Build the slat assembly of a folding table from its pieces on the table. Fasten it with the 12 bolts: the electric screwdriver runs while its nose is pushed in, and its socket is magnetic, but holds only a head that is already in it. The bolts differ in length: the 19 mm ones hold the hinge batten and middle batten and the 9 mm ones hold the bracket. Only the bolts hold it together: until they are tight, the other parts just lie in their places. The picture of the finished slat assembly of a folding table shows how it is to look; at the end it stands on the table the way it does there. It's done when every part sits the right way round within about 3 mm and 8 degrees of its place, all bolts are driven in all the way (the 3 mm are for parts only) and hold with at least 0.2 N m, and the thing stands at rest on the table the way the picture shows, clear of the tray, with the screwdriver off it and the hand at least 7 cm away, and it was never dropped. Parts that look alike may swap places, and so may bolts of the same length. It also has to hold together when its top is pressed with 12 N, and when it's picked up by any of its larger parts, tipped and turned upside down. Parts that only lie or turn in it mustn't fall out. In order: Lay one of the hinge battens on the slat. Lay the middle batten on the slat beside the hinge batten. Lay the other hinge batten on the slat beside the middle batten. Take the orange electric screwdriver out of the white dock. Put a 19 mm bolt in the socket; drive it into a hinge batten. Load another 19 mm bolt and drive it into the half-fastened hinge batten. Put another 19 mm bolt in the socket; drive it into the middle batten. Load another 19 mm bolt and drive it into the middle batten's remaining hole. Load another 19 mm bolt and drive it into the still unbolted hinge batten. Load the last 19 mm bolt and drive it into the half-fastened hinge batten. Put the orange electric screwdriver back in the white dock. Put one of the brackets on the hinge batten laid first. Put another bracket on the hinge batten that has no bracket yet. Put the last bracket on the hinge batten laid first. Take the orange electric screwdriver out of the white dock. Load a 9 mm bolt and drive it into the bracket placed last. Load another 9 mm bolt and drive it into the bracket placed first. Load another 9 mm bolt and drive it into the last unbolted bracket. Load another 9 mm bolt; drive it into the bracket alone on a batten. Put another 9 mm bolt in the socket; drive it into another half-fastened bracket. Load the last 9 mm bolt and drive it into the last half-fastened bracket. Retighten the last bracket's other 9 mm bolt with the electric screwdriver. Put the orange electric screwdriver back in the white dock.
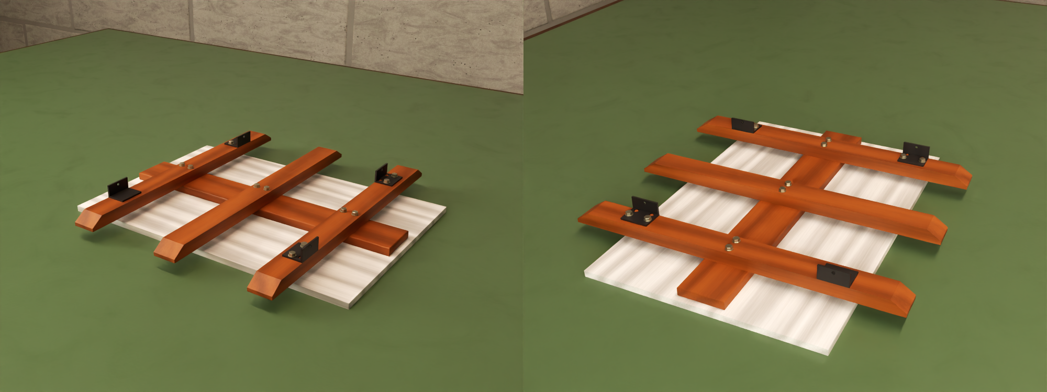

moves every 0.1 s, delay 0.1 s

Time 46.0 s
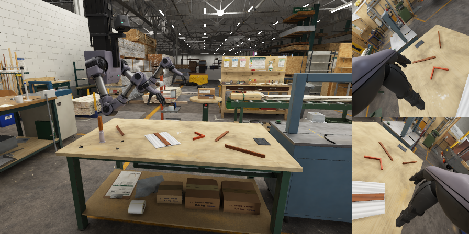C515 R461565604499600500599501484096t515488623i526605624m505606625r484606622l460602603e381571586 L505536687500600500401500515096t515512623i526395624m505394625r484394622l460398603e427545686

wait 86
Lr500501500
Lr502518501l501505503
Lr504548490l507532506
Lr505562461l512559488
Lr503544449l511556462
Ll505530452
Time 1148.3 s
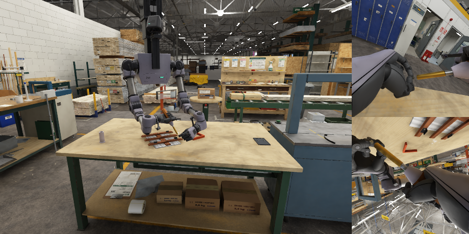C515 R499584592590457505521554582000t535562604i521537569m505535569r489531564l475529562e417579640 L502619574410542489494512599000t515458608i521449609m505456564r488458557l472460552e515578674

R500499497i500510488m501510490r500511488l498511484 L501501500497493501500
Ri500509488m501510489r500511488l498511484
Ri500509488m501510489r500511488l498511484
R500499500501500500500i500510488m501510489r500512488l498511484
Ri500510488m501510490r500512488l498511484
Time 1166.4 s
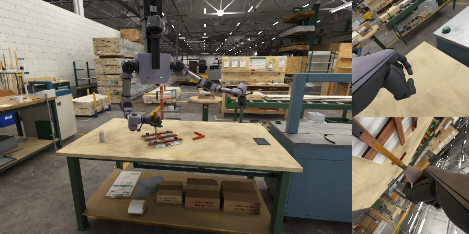C515 R473605606590510457542513590000t535562604i521537569m505535569r489531564l475529562e390584674 L659594690512598487467492406001t516465608i522442610m505457574r489460566l473462559e576544718

Ri500510488m501510490r500512488l499511484
Ri500510488m501510490r500512488l499511484
Ri500510488m501510490r500511488l499511484
Ri500510488m501510490r500511488l499511484
Ri500510488m501510489r500512488l499511484
Ri500510488m501510489r500512488l499511484
Ri500510488m501510489r500512488l499511484
Ri500510488m501510490r500512488l499511484
Ri500510488m501510490r500512488l499511484
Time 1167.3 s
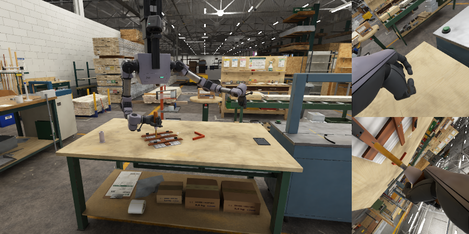C515 R473605606590510457542513590000t535562604i521537569m505535569r489531564l475529562e390584674 L659594690512598487467492406001t516465608i522442610m505457574r489460566l473462559e576544718

Ri500510488m501510490r500512488l499511484
Ri500510488m501510490r500511488l499511484
Ri500510488m501510490r500511488l499511484
Ri500510488m501510489r500512488l499511485
Ri500510488m501510489r500512488l499511485
Ri500509488m501510489r500511488l499511484
Ri500509488m501510490r500511488l499511484
Ri500509488m501510490r500511488l499511484
Ri500510488m501510490r500512488l499511484
Ri500510488m501510489r500511488l499511484
Ri500510488m501510489r500511488l499511484
Ri500509488m501510489r500511488l499511484
R500501499i500510488m501510490r500511488l499511484
R500506500i500510488m501510490r500512488l499511484
R500511500i500510488m501510490r500512488l499511484
R501514500i500510488m501510489r500511488l499511484
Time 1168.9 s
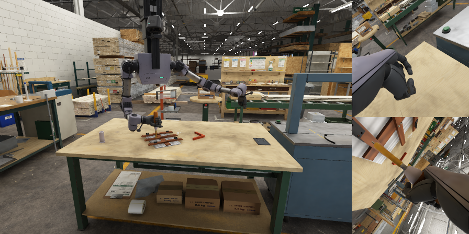C515 R473606605590510457542513590000t535562604i521537569m505536569r489531564l475529562e390584674 L659594689512598487467492406001t516465608i522442610m505457574r489460566l473462559e576544718

R501512498i500509488m501510489r500511488l499511484
R501507498i500509488m501510489r500511488l499511484
Ri500510488m501510490r500512488l499511484
Ri500510488m501510490r500512488l499511484
Ri500510488m501510490r500511488l499511484
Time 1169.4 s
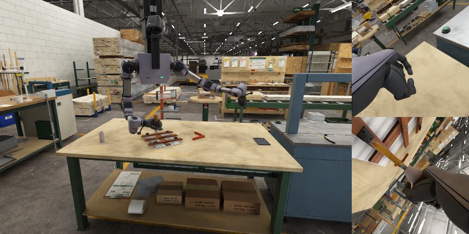C515 R473611605590510457542513590000t535562604i521537569m505536569r489531564l475529562e391584673 L659594689512598487467492406001t516465608i522442610m505457574r489460566l473462559e576544718

Ri500510488m501510489r500511488l499511484
Ri500510488m501510489r500511488l499511484
Ri500510488m501510489r500511488l499511484
Ri500510488m501510490r500512488l499511484
Ri500510488m501510490r500512488l499511484
Ri500510488m501510490r500511488l499511484
Ri500509488m501510489r500511488l499511484
Ri500509488m501510489r500511488l499511484
Ri500510488m501510489r500512488l499511484
Ri500510488m501510490r500512488l499511484
Ri500510488m501510490r500511488l499511484
Ri500510488m501510490r500511488l499511484
Ri500510488m501510489r500511488l499511484
Ri500510488m501510489r500512488l499511484
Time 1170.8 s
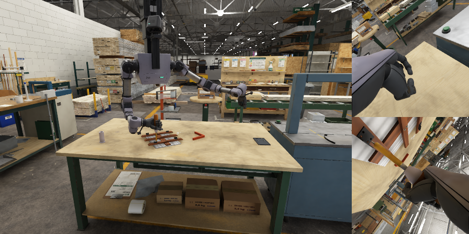C515 R473611605590510457542513590000t535562604i521537569m505536569r489531564l475529562e391584673 L659594690512598487467492406001t516465608i522442610m505457574r489460566l473462559e576544718

Ri500510488m501510489r500512488l499511484
Ri500510488m501510490r500511488l499511484
Ri500510488m501510490r500511488l499511484
Ri500510488m501510490r500511488l499511484
Ri500510488m501510489r500512488l499511484
Ri500510488m501510489r500512488l499511484
Ri500509488m501510489r500511488l499511484
Ri500510488m501510490r500511488l499511484
Ri500510488m501510490r500511488l499511484
Ri500510488m501510490r500512488l499511484
Ri500510488m501510489r500512488l499511484
R500500500i500510488m501510489r500511488l499511484
R500502501i500510488m501510489r500511488l499511484
R499504502i500510488m501510490r500511488l499511484
R499504502i500510488m501510490r500512488l499511484
R499504501i500510488m501510490r500512488l499511484
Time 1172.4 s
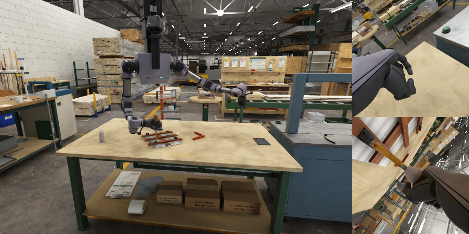C515 R473611605590510457542513590000t535562604i521537569m505536569r489531564l475529562e391584673 L659594689512598487467492406001t516465608i522442610m505457574r489460566l473462559e576544718

R500503500i500510488m501510489r500511488l499511484
Ri500509488m501510489r500511488l499511484
R500501499i500509488m501510489r500511488l499511484
R500501500i500510488m501510490r500512488l499511484
R500501500i500510488m501510490r500512488l499511484
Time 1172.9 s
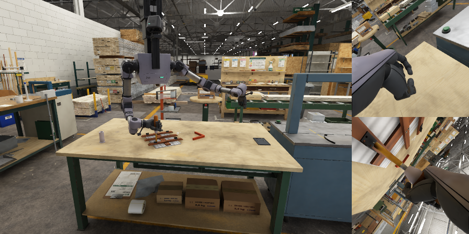C515 R473613606590510457542513590000t535562604i521537569m505536569r489531564l475529562e391584673 L659594690512598487467492406001t516465608i522442610m505457574r489460566l473462559e576544718

R500501500i500510488m501510490r500512488l499511484
R500502500i500509488m501510489r500511488l499511484
R500499500i500509488m501510489r500511488l499511484
R500499500i500509488m501510489r500511488l499511484
Ri500510488m501510490r500512488l499511484
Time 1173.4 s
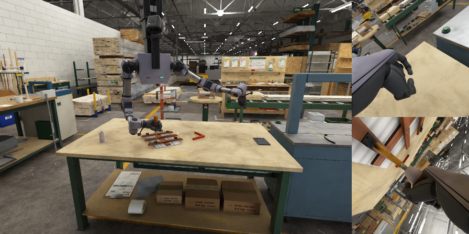C515 R473613606590511457542513590000t535562604i521537569m505536569r489531564l475529562e391584673 L659594689512598487467492406001t516465608i522442610m505457574r489460566l473462559e576544718

Ri500510488m501510490r500512488l499511484
Ri500510488m501510490r500512488l499511484
Ri500510488m501510489r500511488l499511484
Ri500510488m501510489r500511488l499511484
Ri500510488m501510489r500511488l499511484
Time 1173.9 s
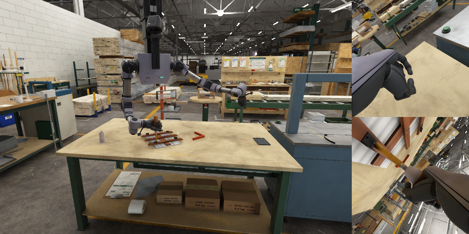C515 R473613606590510457542513590000t535562604i521537569m505536569r489531564l475529562e391584673 L659594690512598487467492406001t516465608i522442610m505457574r489460566l473462559e576544718

Ri500510488m501510490r500512488l499511484
Ri500510488m501510490r500512488l499511484
Ri500510488m501510490r500512488l499511484
Ri500510488m501510489r500511488l499511484
Ri500510488m501510489r500511488l499511484
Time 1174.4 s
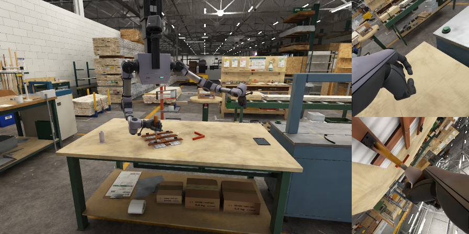C515 R473613606590510457542513590000t535562604i521537569m505536569r489531564l475529562e391584673 L659594690512598487467492406001t516465608i522442610m505457574r489460566l473462559e576544718

Ri500510488m501510489r500511488l499511484
Ri500510488m501510490r500512488l499511484
Ri500510488m501510490r500512488l499511484
Ri500510488m501510490r500512488l499511484
Ri500510488m501510489r500511488l499511484
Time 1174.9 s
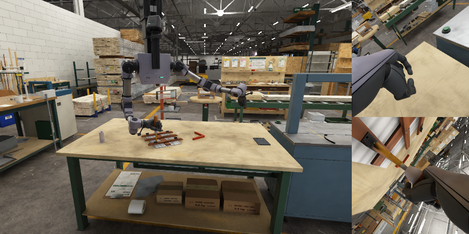C515 R473613606590510457542513590000t535562604i521537569m505536569r489531564l475529562e391584673 L659594690512598487467492406001t516465608i522442610m505457574r489460566l473462559e576544718

Ri500509488m501510489r500511488l499511484
Ri500510488m501510489r500511488l499511484
Ri500510488m501510490r500512488l499511484
Ri500510488m501510490r500512488l499511484
Ri500510488m501510490r500512488l499511484
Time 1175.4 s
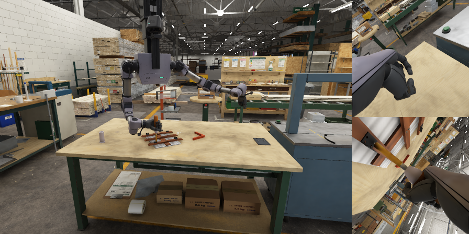C515 R473613606590510457542513590000t535562604i521537569m505536569r489531564l475529562e391584673 L659594690512598487467492406001t516465608i522442610m505457574r489460566l473462559e576544718

Ri500510488m501510489r500511488l499511484
Ri500510488m501510489r500511488l499511484
Ri500510488m501510489r500511488l499511484
Ri500510488m501510490r500512488l499511484
Ri500510488m501510490r500512488l499511484
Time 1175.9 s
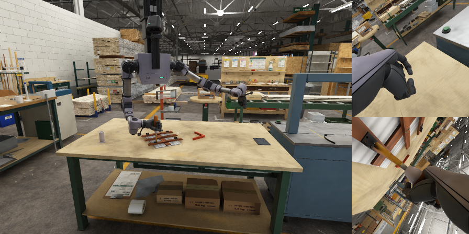C515 R473613606590510457542513590000t535562604i521537569m505536569r489531564l475529562e391584673 L659594690512598487467492406001t516465608i522442610m505457574r489460566l473462559e576544718

Ri500510488m501510490r500512488l499511484
Ri500510488m501510489r500511488l499511484
Ri500510488m501510489r500511488l499511484
Ri500510488m501510489r500511488l499511484
Ri500510488m501510490r500512488l499511484
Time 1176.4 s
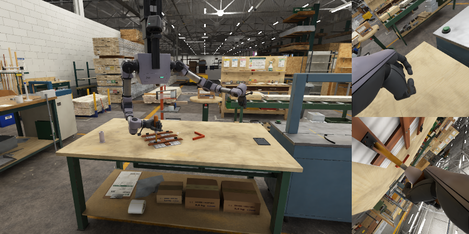C515 R473613606590510457542513590000t535562604i521537569m505536569r489531564l475529562e391584673 L659594690512598487467492406001t516465608i522442610m505457574r489460566l473462559e576544718

Ri500510488m501510490r500512488l499511484
Ri500510488m501510490r500512488l499511484
Ri500510488m501510489r500511488l499511484
Ri500510488m501510489r500511488l499511484
Ri500510488m501510489r500511488l499511484
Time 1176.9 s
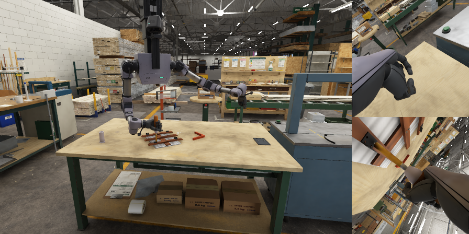C515 R473613606590510457542513590000t535562604i521537569m505536569r489531564l475529562e391584673 L659594690512598487467492406001t516465608i522442610m505457574r489460566l473462559e576544718

Ri500510488m501510490r500512488l499511484
Ri500510488m501510490r500512488l499511484
Ri500510488m501510490r500512488l499511484
Ri500510488m501510489r500511488l499511484
Ri500509488m501510489r500511488l499511484
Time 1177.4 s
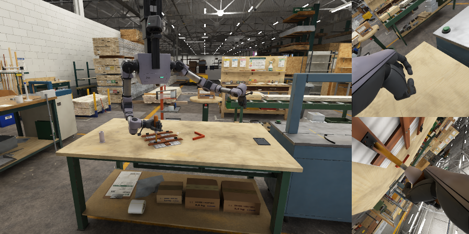C515 R473613606590510457542513590000t535562604i521537569m505536569r489531564l475529562e391584673 L659594690512598487467492406001t516465608i522442610m505457574r489460566l473462559e576544718

R500501500i500509488m501510489r500511488l499511484
R500503499i500510488m501510490r500512488l499511484
R500505499i500510488m501510490r500512488l499511484
R500505500500500500500i500510488m501510490r500512488l499511484
Ri500509488m501510489r500511488l499511484
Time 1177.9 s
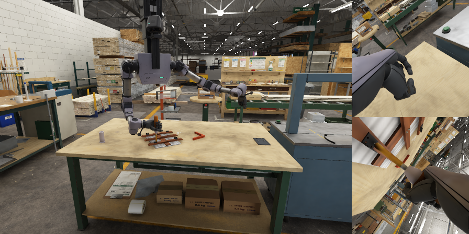C515 R473614605590511457542513590000t535562604i521537569m505536569r489531564l475529562e391584673 L659594689512598487467492406001t516465608i522442610m505457574r489460566l473462559e576544718

Ri500509488m501510489r500511488l499511484
Ri500510488m501510489r500512488l499511484
R499503501i500510488m501510490r500512488l499511484
R499504501i500510488m501510490r500512488l499511484
Ri500509488m501510490r500511488l499511484
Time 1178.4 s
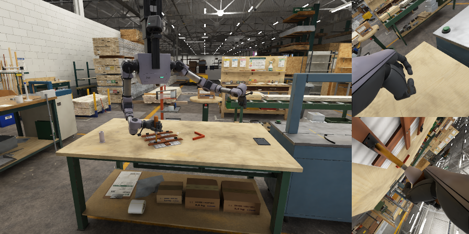C515 R473614605590511457542512590000t535562604i521537569m505536569r489531564l475529562e391584673 L659594689512598487467492406001t516465608i522442610m505457574r489460566l473462559e576544718

Ri500509488m501510489r500511488l499511484
Ri500510488m501510489r500511488l499511484
Ri500510488m501510489r500512488l499511484
R499504500i500510488m501510490r500512488l499511484
Ri500509488m501510490r500512488l499511484
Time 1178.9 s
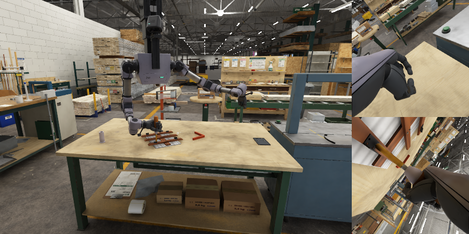C515 R473614605590511457542512590000t535562604i521537569m505536569r489531564l475529562e391584673 L659594689512598487467492406001t516465608i522442610m505457574r489460566l473462559e576544718

Ri500509488m501510490r500511488l499511484
Ri500509488m501510489r500511488l499511484
Ri500509488m501510489r500511488l499511484
R500504501i500509488m501510489r500512488l499511484
Ri500510488m501510490r500512488l499511484
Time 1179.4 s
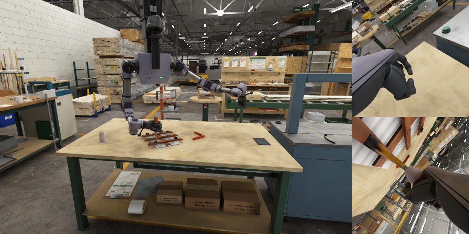C515 R473615605590511457542512590000t535562604i521537569m505536569r489531564l475529562e391584673 L659594689512598487467492406001t516465608i522442610m505457574r489460566l473462559e576544718

Ri500510488m501510490r500512488l499511484
Ri500510488m501510490r500511488l499511484
Ri500510488m501510489r500511488l499511484
R499504501i500510488m501510489r500511488l499511484
Ri500509488m501510489r500512488l499511484
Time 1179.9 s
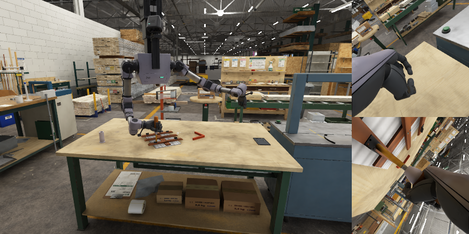C515 R473615605590511457542512590000t535562604i521537569m505536569r489531564l475529562e392584673 L659594689512598487467492406001t516465608i522442610m505457574r489460566l473462559e576544718

Ri500510488m501510490r500512488l499511484
Ri500510488m501510490r500512488l499511484
Ri500510488m501510490r500511488l499511484
R499504500i500509488m501510490r500511488l499511484
Ri500509488m501510489r500511488l499511484
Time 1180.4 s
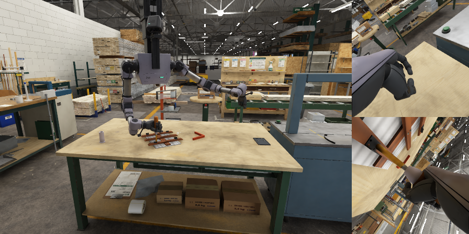C515 R473615606590511457541513590000t535562604i521537569m505536569r489532565l475529562e391584673 L659594689512598487467492406001t516465608i522442610m505457574r489460566l473462559e576544718

Ri500509488m501510489r500511488l499511484
Ri500509488m501510489r500511488l499511484
Ri500509488m501510489r500511488l499511484
Ri500509488m501510489r500511488l499511484
R499503501i500509488m501510489r500511488l499511484
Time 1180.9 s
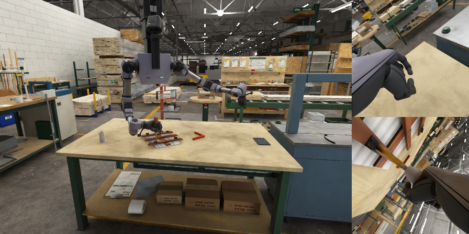C515 R473615605590512457542512590000t535562604i521537569m505536569r489531565l475529562e392584673 L659594689512598487467492406001t516465608i522442610m505457574r489460566l473462559e576544718

Ri500509488m501510489r500511488l499511484
Ri500509488m501510489r500511488l499511484
R499504501i500509488m501510489r500511488l499511484
Ri500509488m501510489r500511488l499511484
Ri500509488m501510489r500511488l499511484
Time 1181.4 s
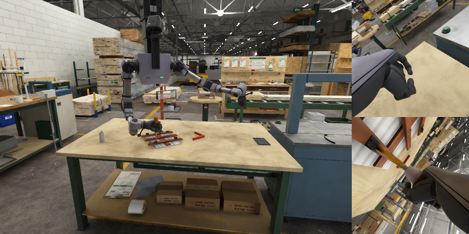C515 R473615605590511457542512590000t535562604i521537569m505536569r489531565l475529562e391584673 L659594689512598487467491406001t516465608i522442610m505457574r489460566l473462559e576544718

Ri500509488m501510489r500511488l499511484
Ri500509488m501510489r500511488l499511484
Ri500509488m501510489r500511488l499511484
Ri500509488m501510489r500511488l499511484
R499503501i500509488m501510489r500511488l499511484
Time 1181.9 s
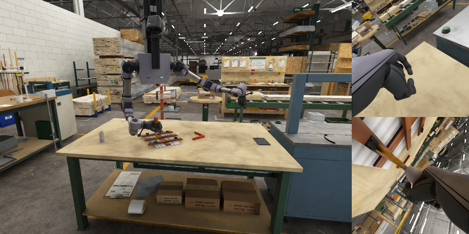C515 R473615605590512457542512590000t535562604i521537569m505536569r489531565l475529562e391584673 L659594689512598487467492406001t516465608i522442610m505457574r489460566l473462559e576544718

Ri500509488m501510489r500511488l499511484
R499504501i500509488m501510489r500511488l499511484
Ri500509488m501510489r500511488l499511484
Ri500509488m501510489r500511487l499511484
Ri500509488m501510489r500511487l499511484
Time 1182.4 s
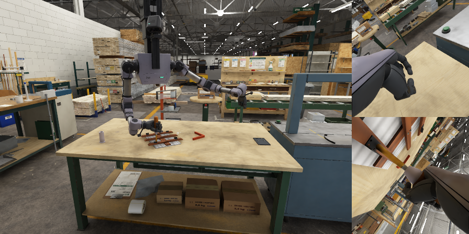C515 R473615605590511457542512590000t535562604i521537569m505536569r489531565l475529562e391584673 L659594689512598487467491406001t516465608i522442610m505457574r489460566l473462559e576544718

Ri500509488m501510489r500511488l499511484
R499503501i500509488m501510489r500511488l499511484
Ri500509487m501510489r500512488l499511484
Ri500509487m501510489r500511488l499511484
Ri500509488m501510489r500512488l499511484
